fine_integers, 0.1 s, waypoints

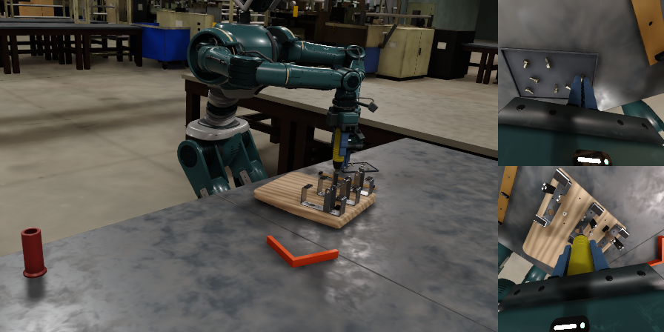R 506 -192 947, 1 1 -100, 72 -70 0, 33. L 397 184 775, 0 0 -100, -79 -61 0, 3. Base. Camera 979 -1503 1353, -48 81 -33, 85 53 5
50572,-19218,94720,-28919,-12181,-187,3292,39677,18430,77531,-28208,13818,-35,274,0,0,0

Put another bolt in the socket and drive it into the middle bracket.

50566,-19236,94874,-28978,-12181,-241,10,39648,18445,77615,-28268,13687,9,13,-6,33,4
